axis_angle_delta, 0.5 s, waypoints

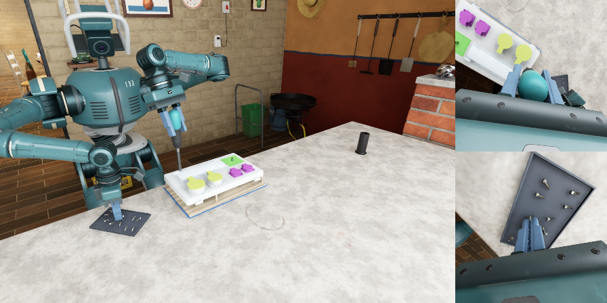R 450 -124 15, 0 0 -100, 98 -20 0, 2. L 494 76 260, 32 12 -94, 35 -94 -1, 35. Base. Camera 1163 -209 530, -74 51 -43, 57 82 -1

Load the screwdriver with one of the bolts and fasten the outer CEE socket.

right position: 0.5 -0.7 1.7; rotation: 0.97 -0.06 0.25 24.2; gripper: 0.0
left position: -1.0 -4.4 -3.9; rotation: -1.00 -0.01 0.00 14.5; gripper: 0.0
base: 0.0 0.0 0.0
